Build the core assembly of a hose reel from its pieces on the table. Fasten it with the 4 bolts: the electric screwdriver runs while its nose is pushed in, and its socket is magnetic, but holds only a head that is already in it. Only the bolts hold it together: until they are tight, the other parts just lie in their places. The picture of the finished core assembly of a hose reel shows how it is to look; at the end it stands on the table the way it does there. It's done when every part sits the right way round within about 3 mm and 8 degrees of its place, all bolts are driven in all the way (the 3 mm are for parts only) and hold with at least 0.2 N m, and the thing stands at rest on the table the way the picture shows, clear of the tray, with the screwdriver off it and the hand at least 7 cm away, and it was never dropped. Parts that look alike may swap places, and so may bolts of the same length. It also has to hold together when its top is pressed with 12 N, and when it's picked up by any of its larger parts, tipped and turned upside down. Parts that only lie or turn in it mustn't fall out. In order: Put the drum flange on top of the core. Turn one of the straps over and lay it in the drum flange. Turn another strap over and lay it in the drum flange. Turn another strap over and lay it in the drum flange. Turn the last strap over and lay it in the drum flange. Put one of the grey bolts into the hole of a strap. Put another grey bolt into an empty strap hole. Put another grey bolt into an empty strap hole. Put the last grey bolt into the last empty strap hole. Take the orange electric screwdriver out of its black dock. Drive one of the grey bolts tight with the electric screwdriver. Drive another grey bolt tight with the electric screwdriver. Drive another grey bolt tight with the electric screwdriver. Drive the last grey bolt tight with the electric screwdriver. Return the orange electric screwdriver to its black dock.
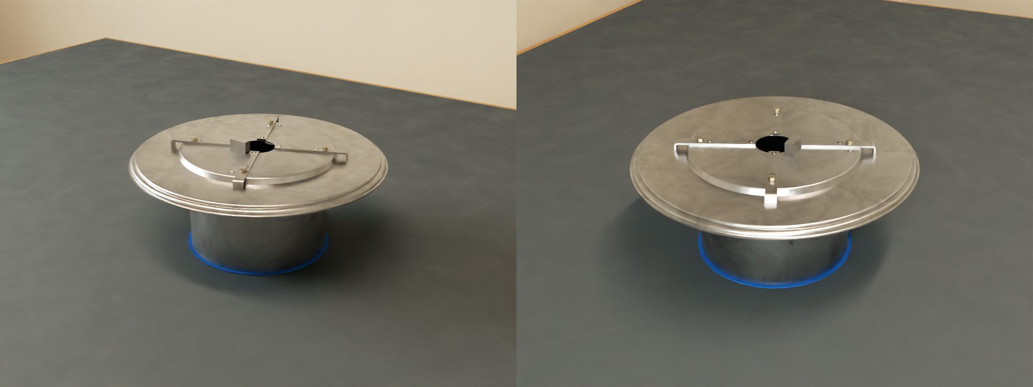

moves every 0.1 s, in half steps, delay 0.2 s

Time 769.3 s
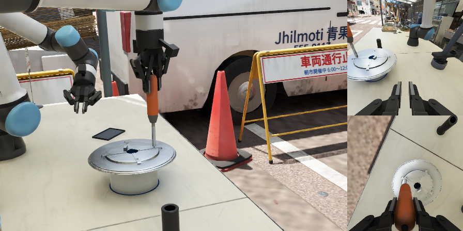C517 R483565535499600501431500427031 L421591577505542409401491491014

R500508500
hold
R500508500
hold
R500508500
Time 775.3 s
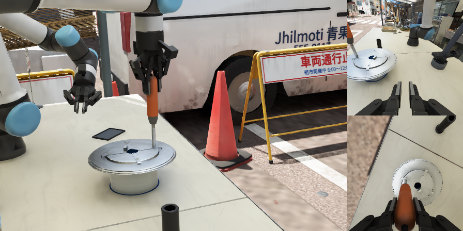C517 R483566536499600501429500430031 L421591577505542409401491491014

hold
hold
hold
hold
hold
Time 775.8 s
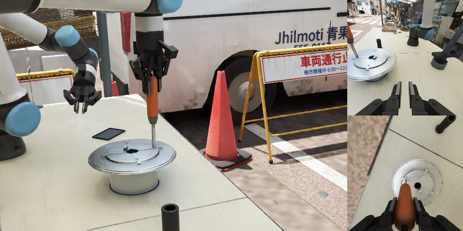C517 R483566536499600501429500430031 L421591577505542409401491491014

hold
hold
hold
hold
hold
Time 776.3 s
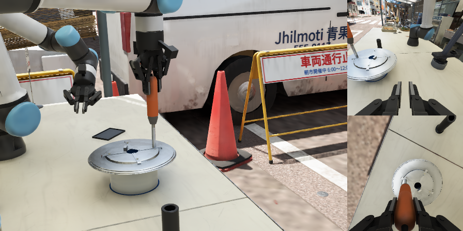C517 R483566536499600501429500430031 L421591577505542409401491491014

hold
hold
hold
hold
hold
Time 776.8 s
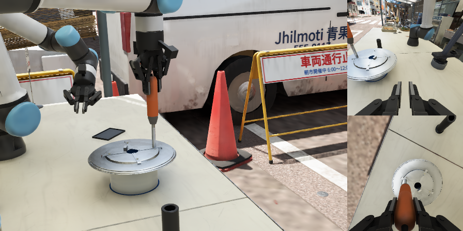C517 R483566536499600501429500430031 L421591577505542409401491491014

hold
hold
hold
hold
hold
